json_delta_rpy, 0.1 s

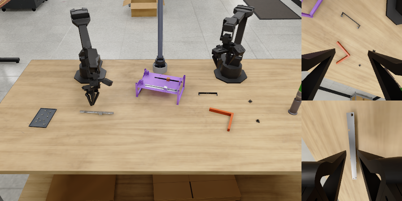R 427 -380 54, 51 -1 -86, -85 15 -51, 22. L 336 326 243, 5 3 -100, -47 88 0, 66. Camera 1519 -42 956, -78 -1 -63, -1 100 -1

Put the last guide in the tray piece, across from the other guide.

{"right": {"position": {"x": 1.1, "y": 0.1, "z": -2.5}, "rotation": {"roll": 0.1, "pitch": -0.1, "yaw": 0.0}}}
